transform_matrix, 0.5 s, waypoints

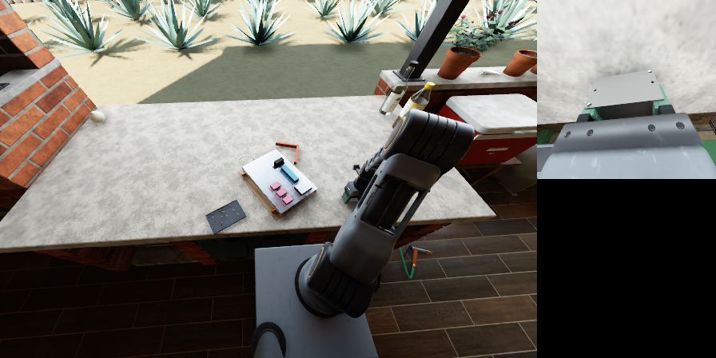R 381 -236 25, 0 0 -100, 4 -100 0, 56. Base. Head -4 54. Camera 13 161 716, 59 -4 -81, -7 -100 0
matrix: 0.999 0.040 -0.002 0.381 0.040 -0.999 0.004 -0.236 -0.002 -0.004 -1.000 0.025; gripper: 0.056
base: 0.000 0.000 0.000
head: -0.069 0.943

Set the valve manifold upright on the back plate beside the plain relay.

matrix: 0.987 0.158 -0.003 0.381 0.158 -0.987 0.005 -0.237 -0.003 -0.005 -1.000 0.016; gripper: 0.046
head: -0.071 0.943
